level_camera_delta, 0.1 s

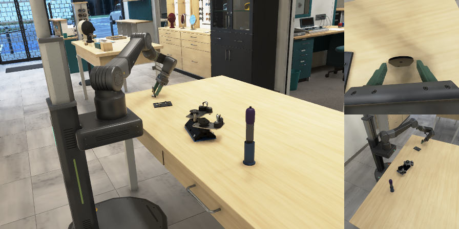R -153 584 2016, -52 84 -18, -31 1 95, 70. Base. Camera 619, -2 35 94, 100 7 0

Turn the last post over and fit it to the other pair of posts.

R500500500500500500460
